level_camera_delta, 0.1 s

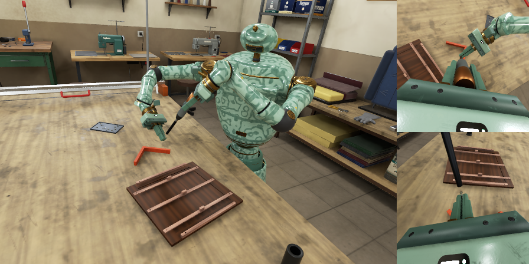R -118 504 918, 53 52 -67, -64 -28 -72, 2. L -23 334 891, -66 74 12, 11 -6 99, 30. Base. Camera 598, 4 45 89, 100 -8 0

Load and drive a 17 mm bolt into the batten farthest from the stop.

R500500500500500500498 L499504501500500500470 B500500500
